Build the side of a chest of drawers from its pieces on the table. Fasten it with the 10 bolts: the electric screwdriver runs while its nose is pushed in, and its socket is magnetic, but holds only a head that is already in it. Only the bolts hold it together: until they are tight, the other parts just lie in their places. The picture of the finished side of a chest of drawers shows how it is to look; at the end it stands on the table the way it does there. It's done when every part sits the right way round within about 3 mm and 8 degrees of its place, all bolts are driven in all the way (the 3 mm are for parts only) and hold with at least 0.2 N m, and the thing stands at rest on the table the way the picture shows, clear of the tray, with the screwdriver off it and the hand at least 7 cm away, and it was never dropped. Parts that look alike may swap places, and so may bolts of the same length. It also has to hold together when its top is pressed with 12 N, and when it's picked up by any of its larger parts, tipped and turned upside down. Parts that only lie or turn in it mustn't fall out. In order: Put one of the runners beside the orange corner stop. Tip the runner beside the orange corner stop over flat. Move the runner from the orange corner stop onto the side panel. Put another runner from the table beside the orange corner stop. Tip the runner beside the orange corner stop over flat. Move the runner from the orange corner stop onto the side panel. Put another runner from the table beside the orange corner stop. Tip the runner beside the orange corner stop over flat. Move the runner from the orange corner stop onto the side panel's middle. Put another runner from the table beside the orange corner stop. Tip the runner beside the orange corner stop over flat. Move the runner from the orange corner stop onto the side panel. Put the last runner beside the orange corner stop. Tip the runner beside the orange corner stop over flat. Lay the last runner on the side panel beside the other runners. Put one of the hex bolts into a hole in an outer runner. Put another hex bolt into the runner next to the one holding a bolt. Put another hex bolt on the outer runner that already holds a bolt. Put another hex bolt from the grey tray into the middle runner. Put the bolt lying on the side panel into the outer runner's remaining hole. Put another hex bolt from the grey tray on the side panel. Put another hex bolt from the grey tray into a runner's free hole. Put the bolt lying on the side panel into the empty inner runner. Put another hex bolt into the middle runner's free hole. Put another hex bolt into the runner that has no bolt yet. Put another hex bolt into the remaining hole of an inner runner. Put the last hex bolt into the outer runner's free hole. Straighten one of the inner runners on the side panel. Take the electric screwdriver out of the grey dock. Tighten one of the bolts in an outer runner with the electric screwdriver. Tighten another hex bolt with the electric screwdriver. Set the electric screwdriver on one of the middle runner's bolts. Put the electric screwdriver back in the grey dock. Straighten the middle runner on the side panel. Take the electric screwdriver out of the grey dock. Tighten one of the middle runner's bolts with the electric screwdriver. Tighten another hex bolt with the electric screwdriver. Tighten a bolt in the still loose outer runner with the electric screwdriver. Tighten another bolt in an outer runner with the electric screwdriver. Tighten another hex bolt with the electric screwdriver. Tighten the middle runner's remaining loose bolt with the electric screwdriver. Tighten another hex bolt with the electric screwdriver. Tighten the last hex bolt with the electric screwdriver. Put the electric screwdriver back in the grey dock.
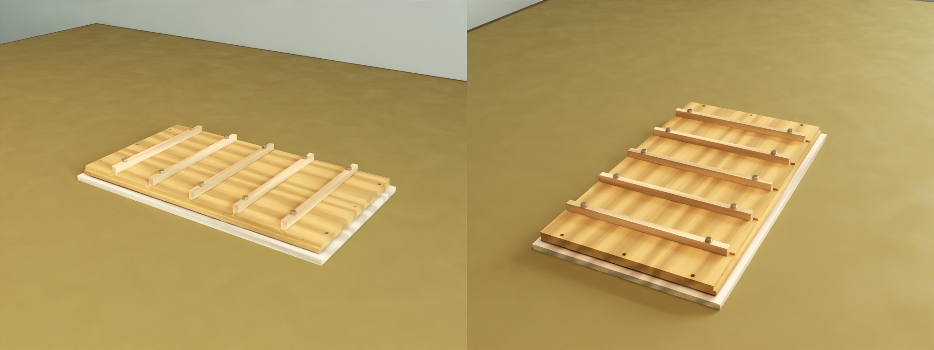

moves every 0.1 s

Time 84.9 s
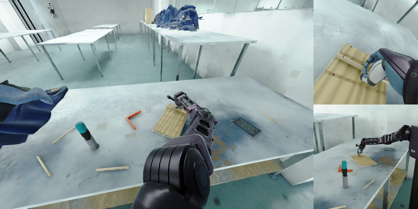C540 R540647411480598500556512582000t515530591i516545591m506538555r492535549l482534545e549589325 E430539

R500503502
R501502503
R501500504
R502500504
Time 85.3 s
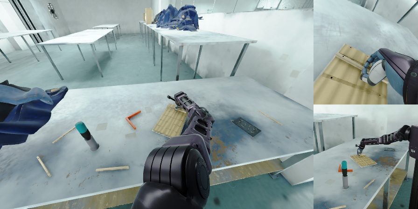C540 R541648413480598500556512582000t515530591i516545591m506538555r492535549l482534545e547589327 E430539

R502500504
R501500504
R501500504
R501501502500499500500
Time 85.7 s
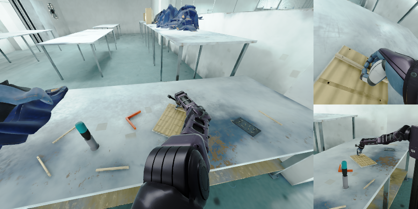C540 R542649415480598500556512582000t515530591i516545591m506538555r492535549l482534545e544588329 E430539

R501501501
R501500500
R500501499
hold
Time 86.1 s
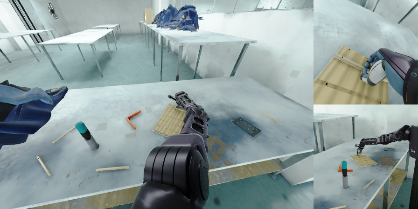C540 R542649416480598500555512583000t515530591i516545591m506538555r492535549l482534545e543588330 E430539

hold
R500500499
hold
hold
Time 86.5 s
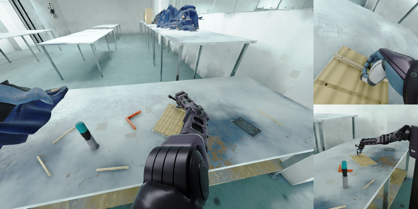C540 R542649416480598499555512583000t515530591i516545591m506538555r492535549l482534545e543588330 E430539

hold
R499500499500499500500
R499500499501498500500
R499499500501497501500
R500499500501497501500
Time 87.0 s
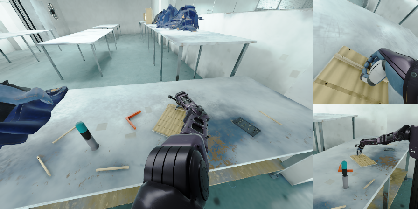C540 R542649416479598500553512584000t515530591i516545591m506538555r492535549l482534545e543588330 E430539

R500500500501497501500
R500500500501497500500
R500500500501497500500
R500499500502497500500
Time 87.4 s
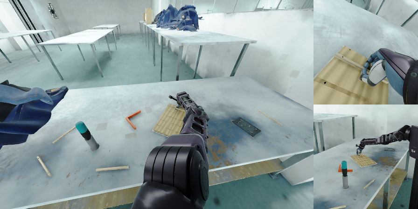C540 R543649417479598500550511586000t515529591i516544591m506538555r492535549l482534545e543589330 E430539

R500500500
hold
R500500500500499500500
Ri500498499
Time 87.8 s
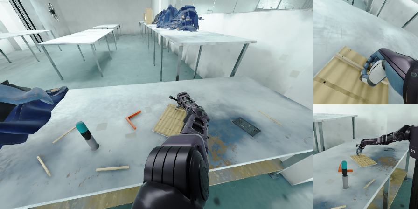C540 R543649417478598501547510588000t515528591i516543591m506538555r492535549l482534545e543589330 E430539

hold
hold
R499500499502500499500
R499500498504500498500i500499499
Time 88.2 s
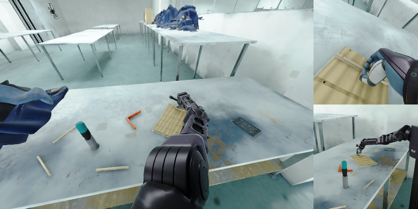C540 R543649417479598501547509588000t515528591i516543591m506538555r492535549l482534545e544589329 E430539

R499500498506500497500
R499500497508500496500
R499500497508500496500
R499500497508500497500
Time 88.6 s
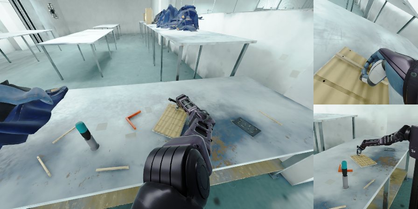C540 R543649417484598511547498588000t515529591i516544591m506538555r492535549l482534545e548591325 E430539

R499501498506500498500
Rt501506497
R499500499t500505497
hold
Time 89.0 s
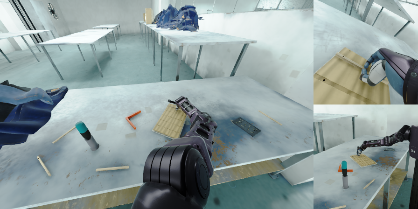C540 R543649417485598516547492588000t515529591i516545591m506538555r492535549l482534545e550593323 E430539

hold
hold
hold
Rt500505498e494508499
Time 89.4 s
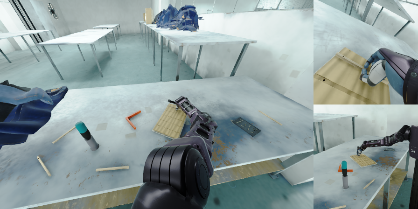C540 R543649417485598516547492588000t515529591i516545591m506538555r492535549l482534545e550593323 E430539

Rt500502499i500499500
Rt500499500i500501500
Rt500497500i500503500
Rt500496500i499504500
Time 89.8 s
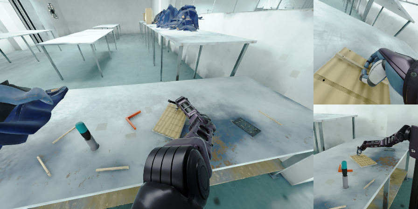C540 R543649417485598516547492588002t515527591i516547591m506538555r492535549l482534545e549595322 E430539

hold
Rt500499500i499504500m500499503r500500502l500500501
Rt500501500m500500505
Ri500502501m499499506r500498503l501498503
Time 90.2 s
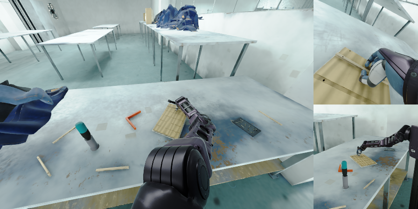C540 R543649417485598516547492588005t515526591i515551591m506537559r492535551l482534545e549595322 E430539

R499496499i500501501r500498503
R499491499m500500502r500499504l500499503
R499484499498500501500m500500501
R500477499497500503500
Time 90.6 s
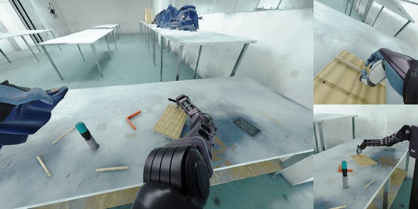C540 R543645417484598515547494588005t515527591i515552592m505536562r492534555l482533549e550594322 E430539

R500475499496500504500m500500501l500500501
R499477499496500504500
R498484499
hold
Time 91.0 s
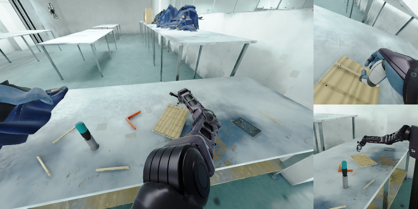C540 R543637417480597511547500588005t515527591i515552592m505536562r492534555l482533550e552590323 E430539

R499498499
hold
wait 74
B504503495
B515510484
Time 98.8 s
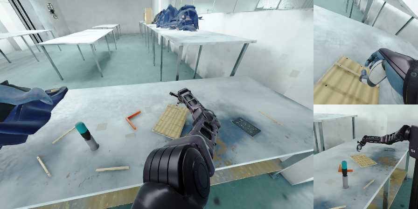C540 R543637417480597510547500588005t515527591i515552592m505536562r492534555l482533550e552590323 E430539

B528518469
B538525458
B543528452
B542527453
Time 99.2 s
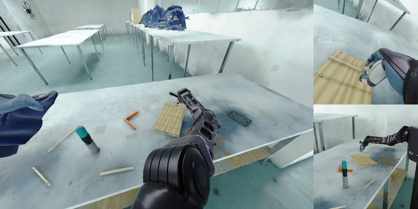C540 R542637417480597511547500588005t515527591i515552592m505536562r492534555l482533550e552590324 E430539

B535523461
B524516473
B511507488
B508507489
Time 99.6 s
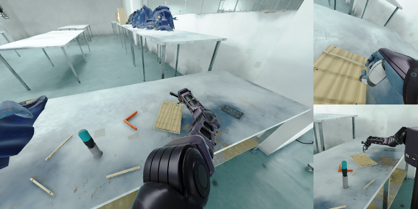C540 R543637417480597511547500588005t515527591i515552592m505536562r492534555l482533550e553589324 E430539

B515516479
R498497497500500500500 B526527465
B534535455
B536536453
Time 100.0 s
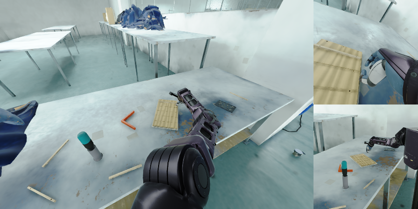C540 R542637416480597510547501588005t515527591i515552592m505536562r492534555l482533550e550589321 E429539

B534534456
B527527465
B516516479
B506507491
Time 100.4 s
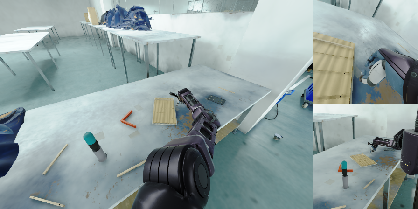C540 R543637417480597510547500588005t515527591i515552592m505536562r492534555l482533550e552589324 E430539

B507512487
B514524473
B522536461
B527543454
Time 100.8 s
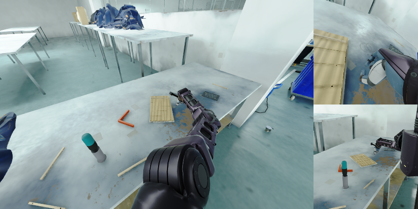C540 R542637416480597510547501588005t515527591i515552592m505536562r492534555l482533550e551589322 E430539

B526543455
B522537461
B516527472
B508513485
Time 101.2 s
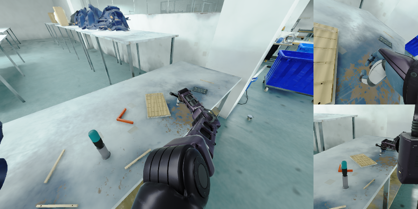C540 R543637417480597510547500588005t515527591i515552592m505536562r492534555l482533550e552589325 E430539

B504509490
B506518482
B512533467
B516543457
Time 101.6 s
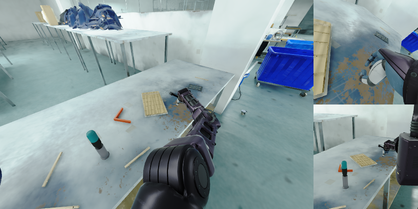C540 R542638416479597510547501588005t515527591i515552592m505536562r492534555l482533550e551589321 E430539

B518548453
B517546455
B514536464
B508521478
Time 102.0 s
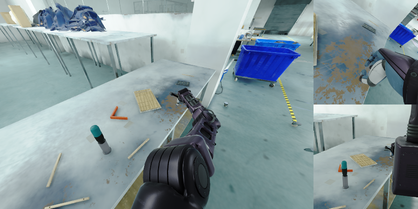C540 R543636417480597511547500588005t515527591i515552592m505536562r492534555l482533550e552590323 E430539

hold
hold
hold
hold
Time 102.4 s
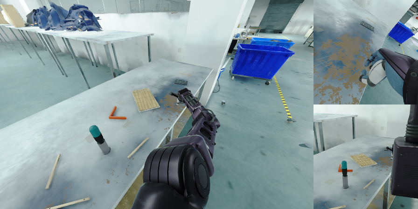C540 R542638417479597510547501588005t515527591i515552592m505536562r492534555l482533550e551589323 E430539

hold
hold
hold
hold
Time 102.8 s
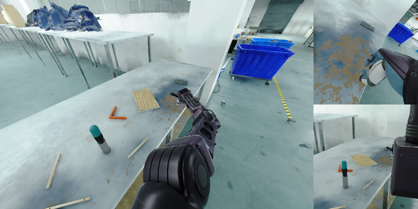C540 R543637417480597510547501588005t515527591i515552592m505536562r492534555l482533550e552589324 E430539

hold
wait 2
R498499498t499498500i499503500
R493500492500496500500
R487500484500493500500
